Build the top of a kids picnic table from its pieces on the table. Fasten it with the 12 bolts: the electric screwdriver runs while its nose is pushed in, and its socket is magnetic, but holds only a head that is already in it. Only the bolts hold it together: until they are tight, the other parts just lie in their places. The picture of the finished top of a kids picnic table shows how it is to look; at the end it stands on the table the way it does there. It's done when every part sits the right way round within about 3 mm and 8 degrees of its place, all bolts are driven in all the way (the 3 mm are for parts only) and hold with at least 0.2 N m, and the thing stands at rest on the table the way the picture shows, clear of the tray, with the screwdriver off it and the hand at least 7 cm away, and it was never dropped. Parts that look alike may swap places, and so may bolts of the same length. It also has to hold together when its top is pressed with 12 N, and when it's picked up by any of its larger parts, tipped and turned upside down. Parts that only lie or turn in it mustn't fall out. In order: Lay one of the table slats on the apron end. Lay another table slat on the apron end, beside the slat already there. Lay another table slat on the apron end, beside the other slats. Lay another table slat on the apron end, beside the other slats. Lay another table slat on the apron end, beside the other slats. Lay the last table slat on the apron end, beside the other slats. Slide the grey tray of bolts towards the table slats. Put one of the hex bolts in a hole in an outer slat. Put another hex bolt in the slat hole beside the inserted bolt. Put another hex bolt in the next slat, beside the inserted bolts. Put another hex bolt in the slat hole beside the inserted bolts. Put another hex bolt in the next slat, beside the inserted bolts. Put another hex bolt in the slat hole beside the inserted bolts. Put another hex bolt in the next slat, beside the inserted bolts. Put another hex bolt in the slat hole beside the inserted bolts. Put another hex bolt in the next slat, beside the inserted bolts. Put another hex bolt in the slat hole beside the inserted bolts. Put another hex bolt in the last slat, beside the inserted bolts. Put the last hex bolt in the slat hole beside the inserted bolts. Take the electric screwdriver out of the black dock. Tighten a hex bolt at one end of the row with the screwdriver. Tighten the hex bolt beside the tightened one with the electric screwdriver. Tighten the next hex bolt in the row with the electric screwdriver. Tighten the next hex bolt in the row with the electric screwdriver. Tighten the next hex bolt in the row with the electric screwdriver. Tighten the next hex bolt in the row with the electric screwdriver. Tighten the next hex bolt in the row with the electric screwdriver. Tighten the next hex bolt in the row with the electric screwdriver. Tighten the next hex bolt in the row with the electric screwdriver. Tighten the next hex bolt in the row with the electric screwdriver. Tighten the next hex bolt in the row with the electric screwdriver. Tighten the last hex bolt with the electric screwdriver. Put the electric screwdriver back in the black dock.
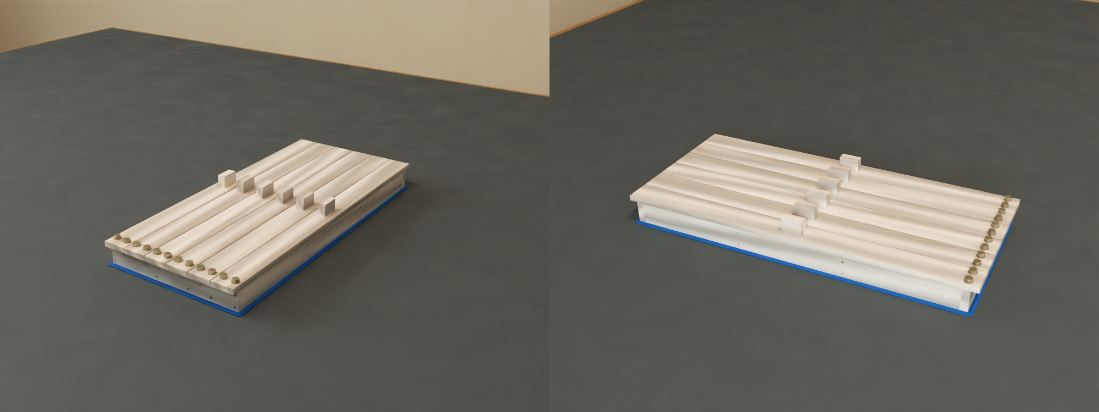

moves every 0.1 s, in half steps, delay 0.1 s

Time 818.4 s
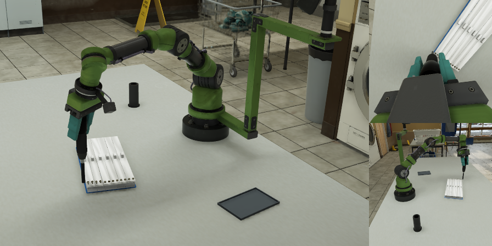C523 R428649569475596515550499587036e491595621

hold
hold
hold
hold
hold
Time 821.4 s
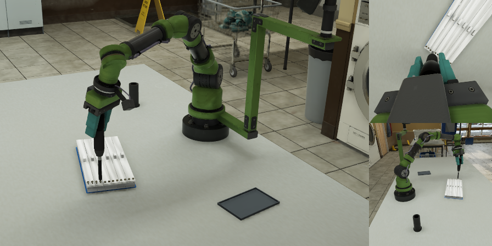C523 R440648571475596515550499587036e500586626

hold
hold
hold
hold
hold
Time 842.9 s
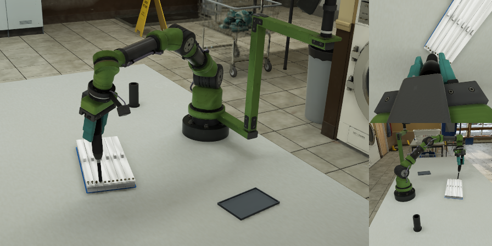C523 R438649569479595522550491586036e495594620

hold
hold
hold
hold
hold
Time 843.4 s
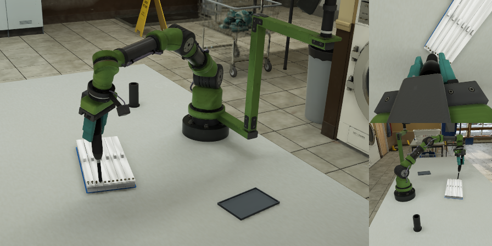C523 R438649569479595522550491586036e495594620

hold
hold
hold
hold
hold
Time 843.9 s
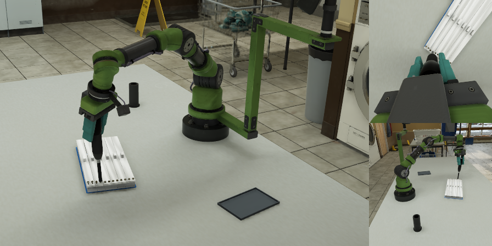C523 R438649569479595522550491586036e495594620

hold
hold
hold
hold
hold
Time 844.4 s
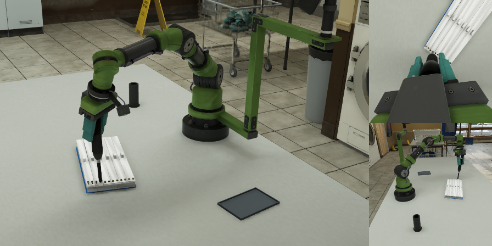C523 R438649569479595522550491586036e495594620

hold
hold
hold
hold
hold
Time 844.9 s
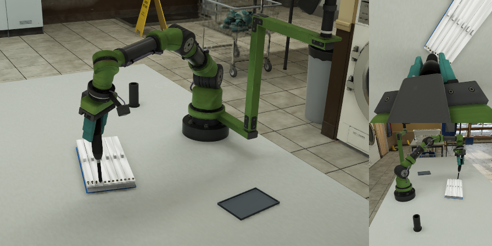C523 R438649569479595522550491586036e495594620

hold
hold
hold
hold
hold
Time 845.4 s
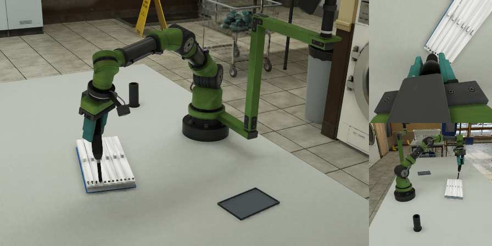C523 R438649569479595522550491586036e495594620

hold
hold
hold
hold
hold
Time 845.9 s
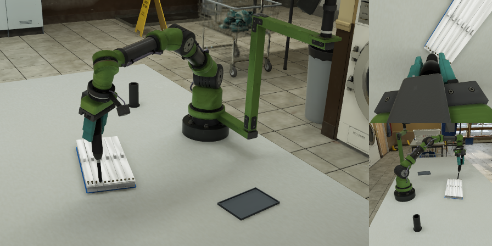C523 R438649569479595522550491586036e495594620

hold
hold
hold
hold
hold
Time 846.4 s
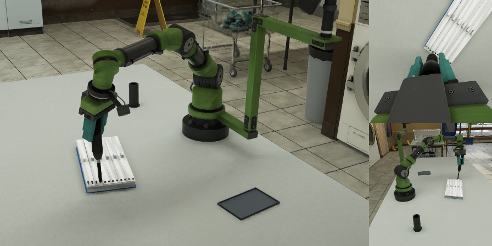C523 R438649569479595522550491586036e495594620

hold
hold
hold
hold
hold
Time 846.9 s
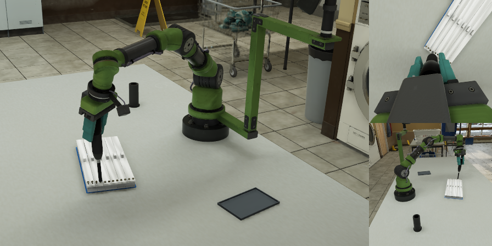C523 R438649569479595522550491586036e495594620

hold
hold
hold
hold
hold
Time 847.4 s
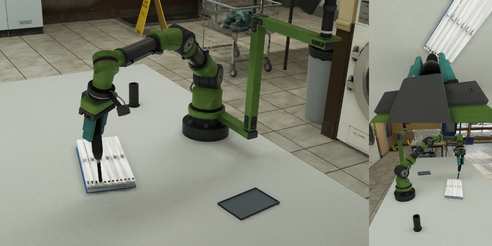C523 R438649569479595522550491586036e495594620

hold
hold
hold
hold
hold
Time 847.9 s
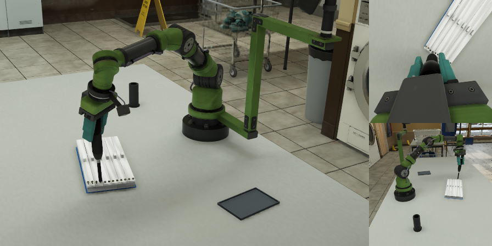C523 R438649569479595522550491586036e495594620

hold
hold
hold
hold
hold
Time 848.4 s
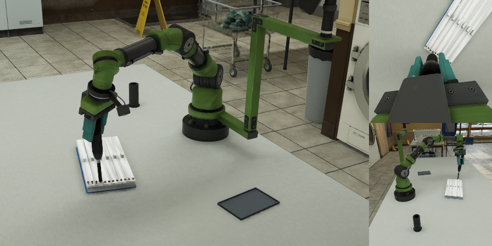C523 R438649569479595522550491586036e495594620

R502500504499500502500
R503500507496500502500
R505500508496500502500
R506498506495500504500
R505498508495500504500
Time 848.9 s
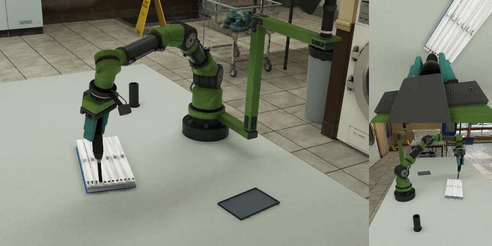C523 R439649570478596520550494586036e497591622

R505498508496500502500
R505498508496500502500
R505498508
R504498505500500500500
hold
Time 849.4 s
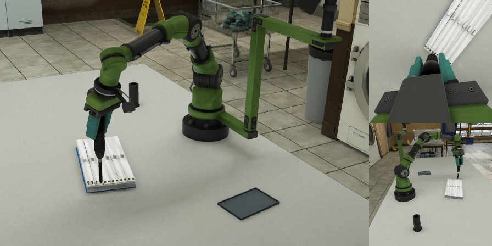C523 R440649572475596515550499587036e500585626

R500498500500500500500
hold
hold
hold
hold
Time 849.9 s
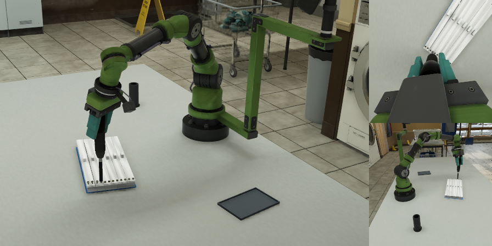C523 R440649572475596515550499587036e500585626

hold
hold
hold
hold
hold
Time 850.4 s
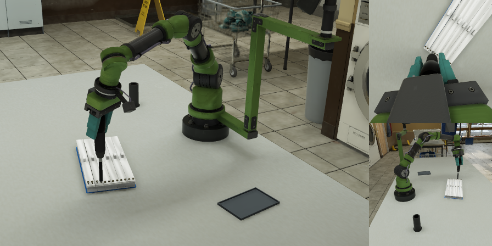C523 R440649572475596515550499587036e500585626

hold
hold
hold
hold
hold
